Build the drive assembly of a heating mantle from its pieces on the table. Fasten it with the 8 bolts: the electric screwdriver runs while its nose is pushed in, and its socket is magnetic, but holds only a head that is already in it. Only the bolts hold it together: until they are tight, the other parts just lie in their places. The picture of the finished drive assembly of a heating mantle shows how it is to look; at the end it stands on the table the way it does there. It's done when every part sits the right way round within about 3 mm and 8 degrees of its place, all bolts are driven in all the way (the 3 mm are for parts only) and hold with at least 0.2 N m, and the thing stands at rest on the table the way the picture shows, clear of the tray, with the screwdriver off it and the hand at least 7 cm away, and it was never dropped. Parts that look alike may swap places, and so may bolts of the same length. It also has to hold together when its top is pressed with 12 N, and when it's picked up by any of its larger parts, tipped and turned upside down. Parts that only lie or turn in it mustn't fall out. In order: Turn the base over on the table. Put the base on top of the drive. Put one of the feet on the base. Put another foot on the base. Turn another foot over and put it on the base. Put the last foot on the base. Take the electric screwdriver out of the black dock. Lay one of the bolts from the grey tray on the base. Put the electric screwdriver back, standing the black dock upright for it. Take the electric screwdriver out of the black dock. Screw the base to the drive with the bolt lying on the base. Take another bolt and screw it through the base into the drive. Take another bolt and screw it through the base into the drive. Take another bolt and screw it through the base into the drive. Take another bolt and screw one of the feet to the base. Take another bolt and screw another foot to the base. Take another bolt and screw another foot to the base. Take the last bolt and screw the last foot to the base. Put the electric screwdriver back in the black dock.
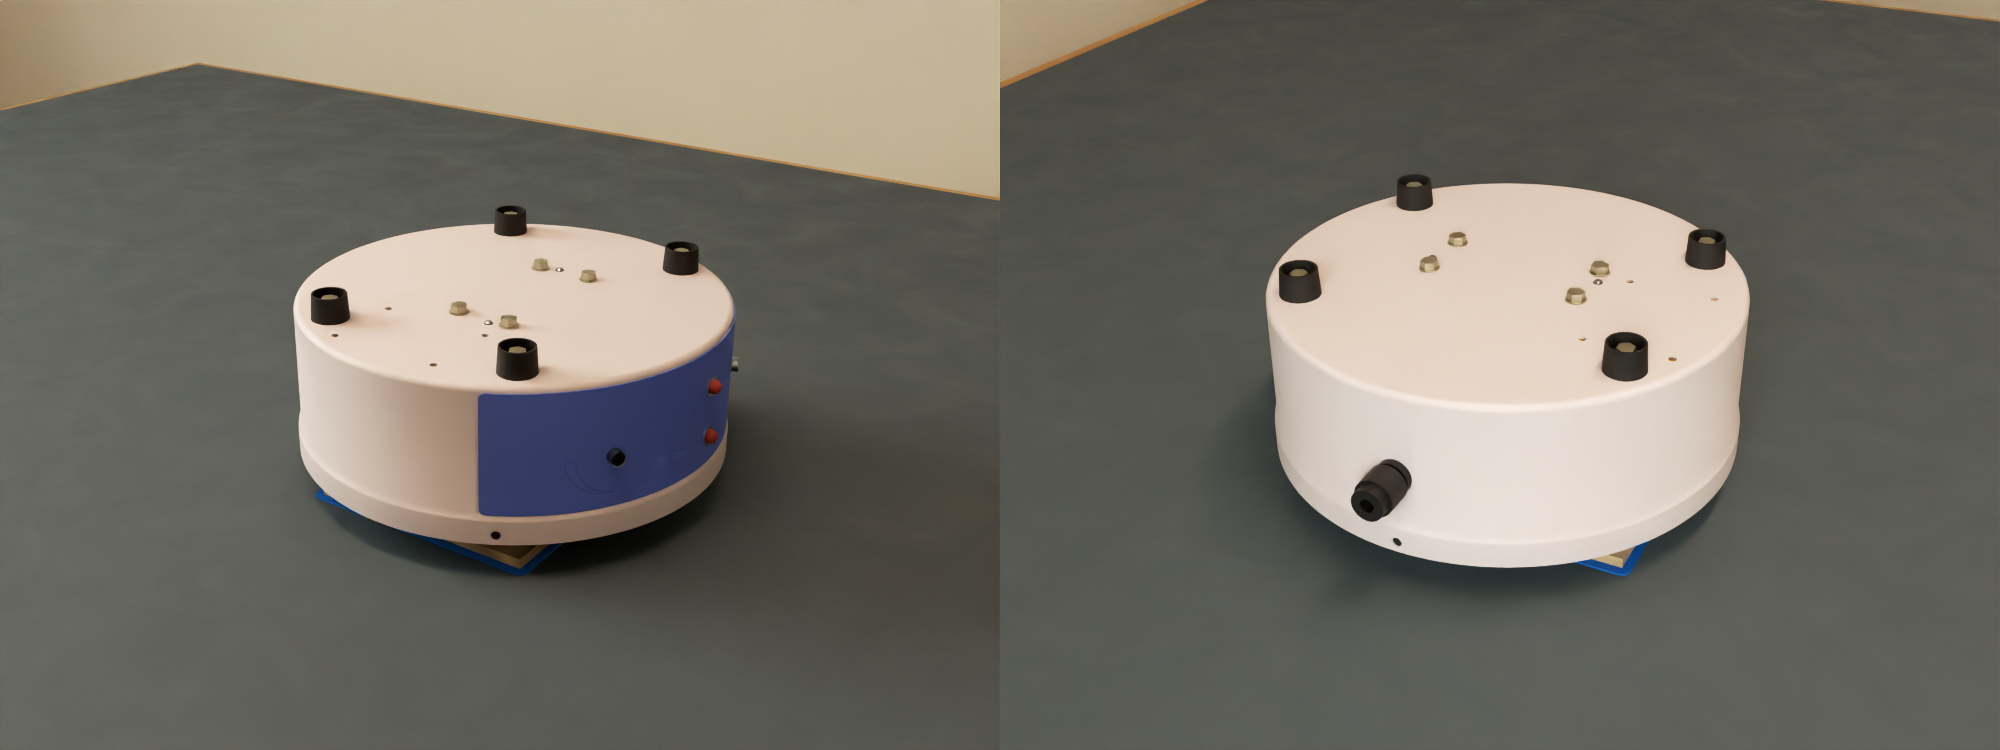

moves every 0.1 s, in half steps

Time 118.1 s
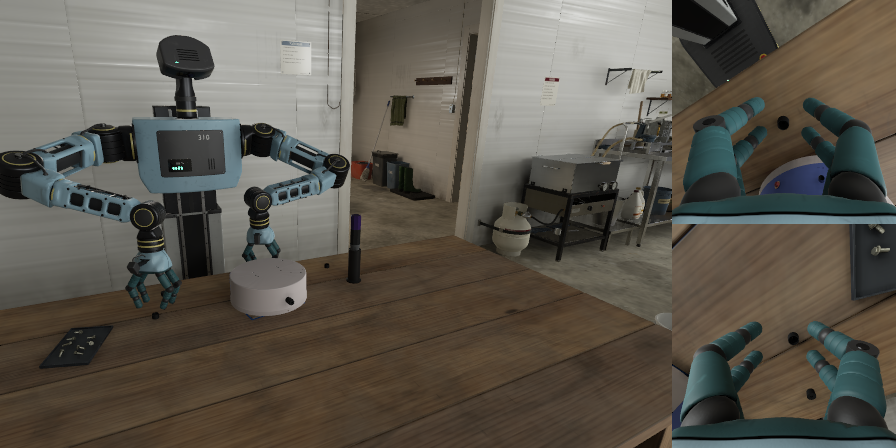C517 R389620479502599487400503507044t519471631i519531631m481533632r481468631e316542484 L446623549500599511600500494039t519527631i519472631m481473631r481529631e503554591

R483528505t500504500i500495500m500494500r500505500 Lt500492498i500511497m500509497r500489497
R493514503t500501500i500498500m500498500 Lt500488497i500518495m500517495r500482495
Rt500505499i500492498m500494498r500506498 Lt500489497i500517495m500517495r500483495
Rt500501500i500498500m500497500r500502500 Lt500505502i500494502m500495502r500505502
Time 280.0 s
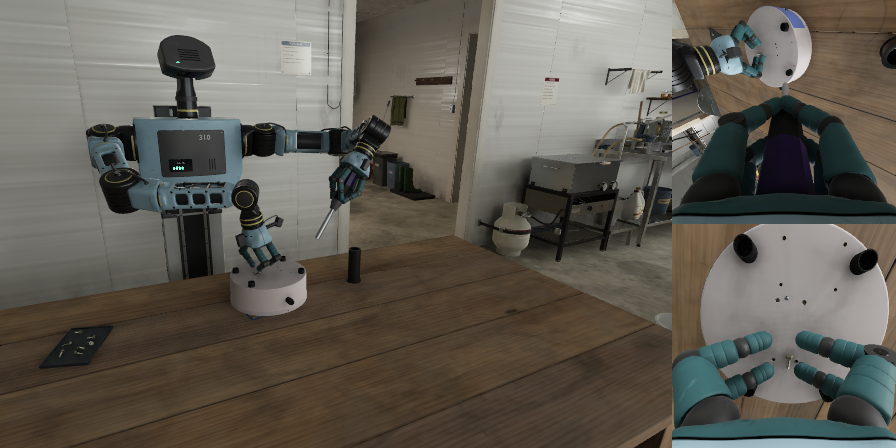C517 R453608503514598515568501426020t519482609i519518609m481518609r481482609e370553496 L506560523454580462572559537000t522502630i519492632m481497630r481508631e507533614

R499508494500510500500t500502499i500497498m500497498r500503498
R500516490500514500500t500504498i500494497m500494497r500506497
R502518490500512498500t500505497i500492495m500492495r500508495
R499514494500508498500t500504497i500493496m500493496r500507496
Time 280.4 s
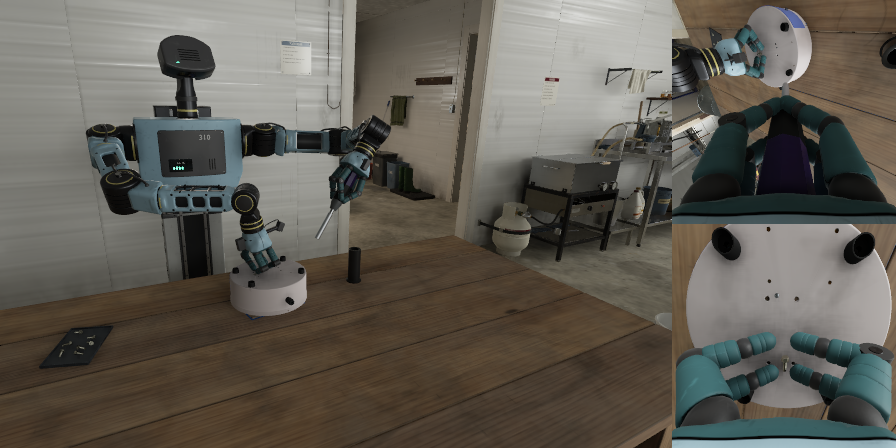C517 R454611502515598514562502422010t519486606i519512606m481512606r481488606e370553497 L506560523454580462572559537000t522502630i519492632m481497630r481508631e507533614

R498508498t500504499i500495498m500494498r500505498
Ri500496500r500504500
Rt500503500m500497500r500503500
Rt500501501i500499502m500499502r500501502
Rt500503500i500498500m500498500r500503500
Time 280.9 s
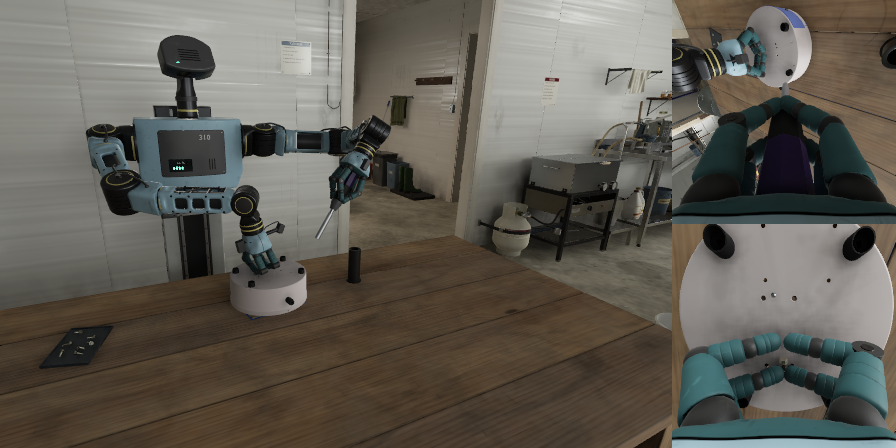C517 R454611502515598514561502421001t519490606i519508605m481507605r481492605e370554497 L506560523454580462572559537000t522502630i519492632m481497630r481508631e507533614

Ri500497499m500497499
R496500501t500503500i500496499m500496499r500504499
Rt500503500m500496499r500504499
Ri500497499
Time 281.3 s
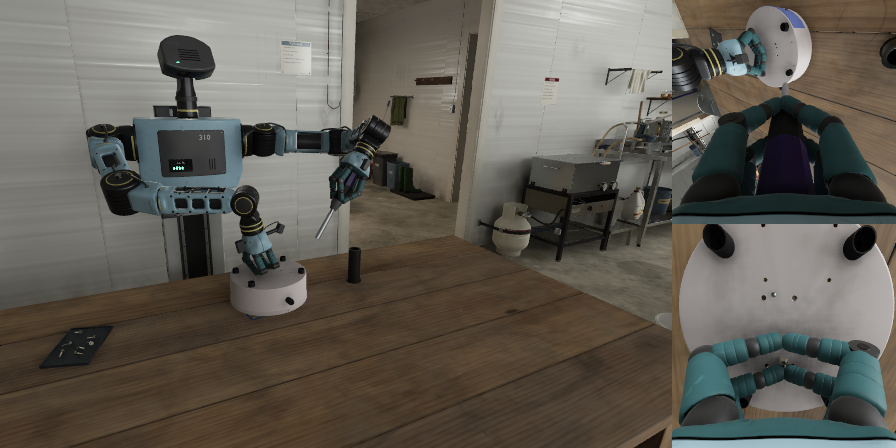C517 R453612502515598514561501421000t519493607i519505605m481506606r481494606e369554497 L506560523454580462572559537000t522502630i519492632m481497630r481508631e507533614

Rt500503499i500496499m500496498r500504498
R498500502r500504498
hold
hold
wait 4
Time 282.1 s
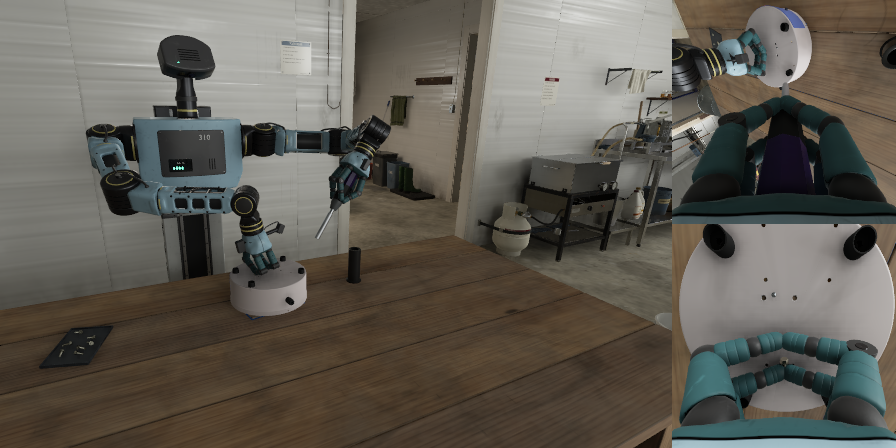C517 R453612502515598514561501421000t519493607i519505606m481506606r481494606e370554497 L506560523454580462572559537000t522502630i519492632m481497630r481508631e507533614

Re505472493
R498498502t500504497i500494496m500493496r500506496
R498490500t500506495i500491493m500490493r500509493
R498482500
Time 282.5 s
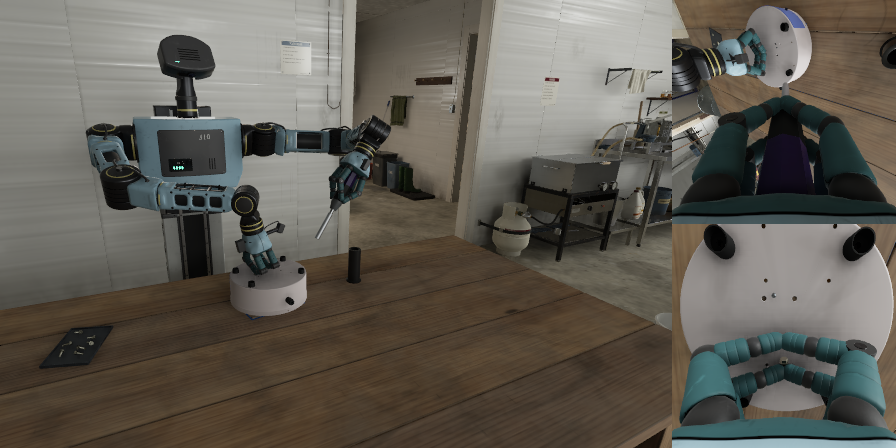C517 R454611502515598514561501421000t519493607i519504606m481505607r481494607e370550496 L506561523454580462572559537000t522502630i519492632m481497630r481508631e507532614

R498478500r500510492
R498480502
hold
hold
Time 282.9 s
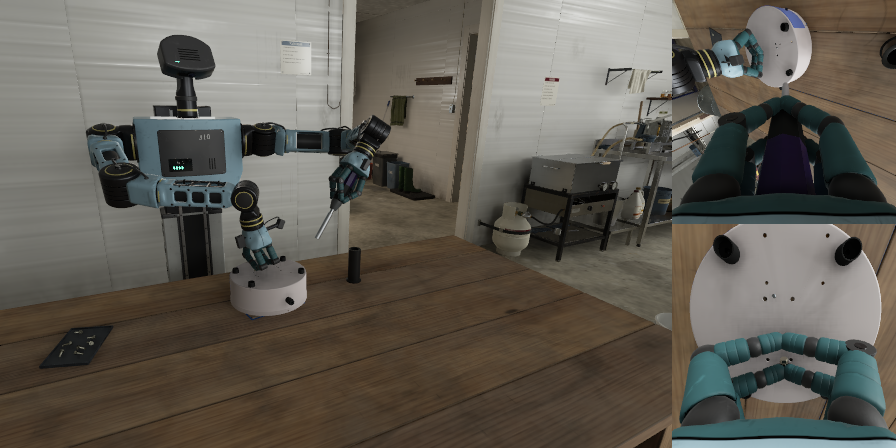C517 R454608502516598514561501421000t519494607i519504606m481505607r481494607e370549495 L506560523454580462572559537000t522502630i519492632m481497630r481508631e507532614

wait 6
R496498501
R491498496
R480496486500502500500
R472496478
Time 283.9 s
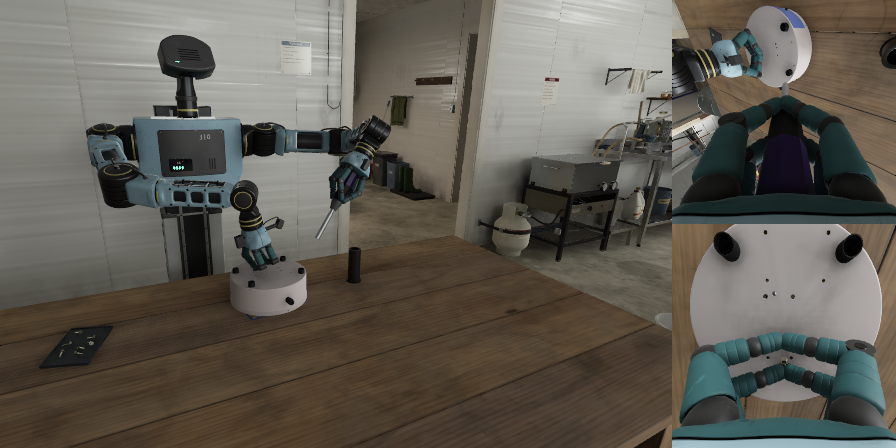C517 R453608501516598514561501421000t519494607i519504606m481505607r481494607e369549494 L506560523454580461572559537000t522502630i519492632m481497630r481508631e507532614

R464496475
R462496476
R462494474
R466496475
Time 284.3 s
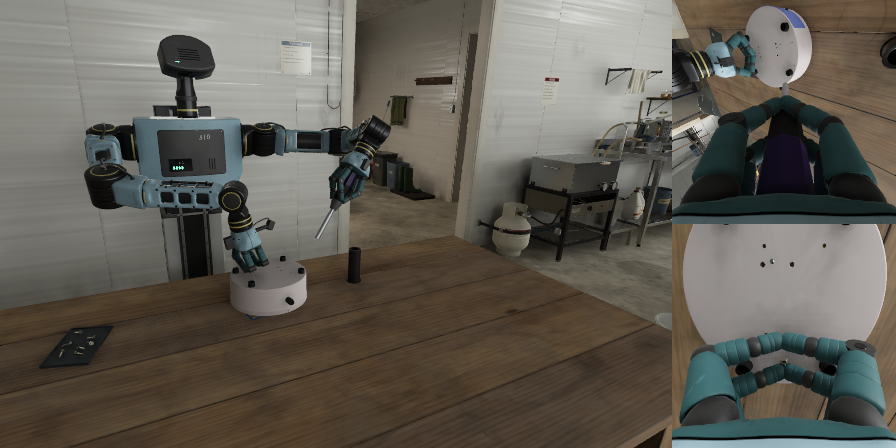C517 R447607496516598514561501421000t519494607i519504606m481505607r481494607e363549491 L506560523454580462572559537000t522502630i519492632m481497630r481508631e507532614

R472498478500502502500
R480504486
R489510496
R494516501
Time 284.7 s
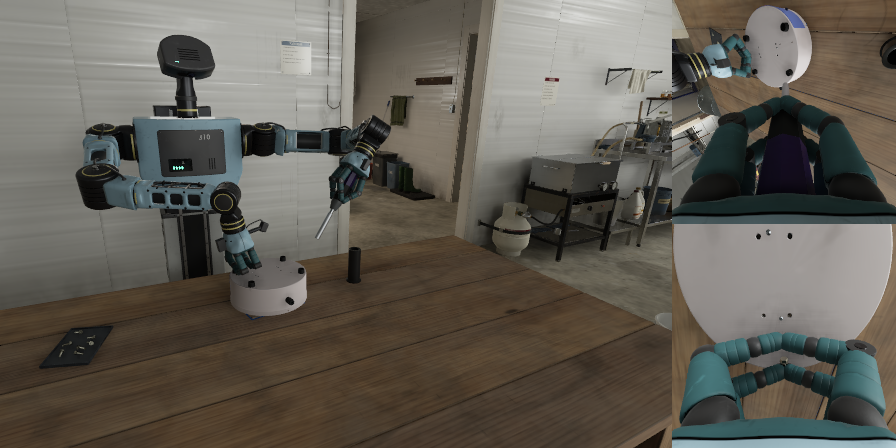C517 R443608493515598514560502420000t519494607i519504606m481506607r481494607e360549489 L506560523454580462572559537000t522502630i519492632m481497630r481508631e507532614

R496518501
R496514501t500504497i500494495m500492494r500508494
Rt500499499i500501499m500499498r500501498
R498502502t500494501i500508502m500506501r500494501
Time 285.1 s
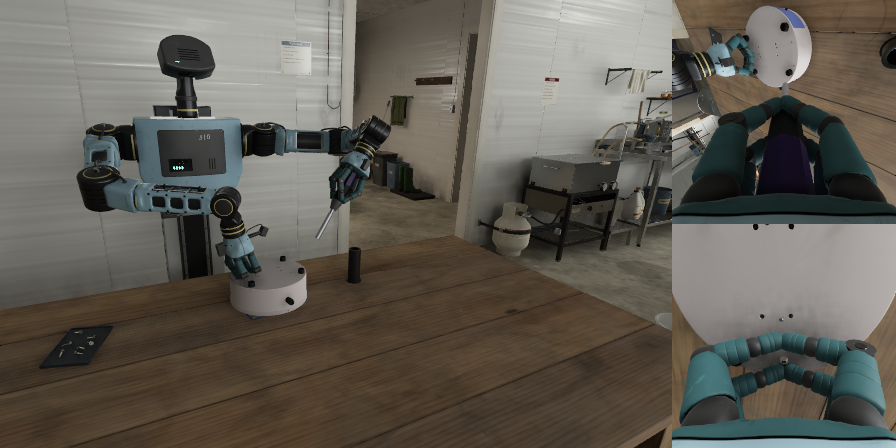C517 R443611493515598514560502420000t519493607i519504606m481506607r481494607e360550490 L506560523454580462572559537000t522502630i519492632m481497630r481508631e507532614

Rt500493502i500510503m500508502r500492502
Ri500508503m500509503r500491503
Rm500505502r500495502
hold
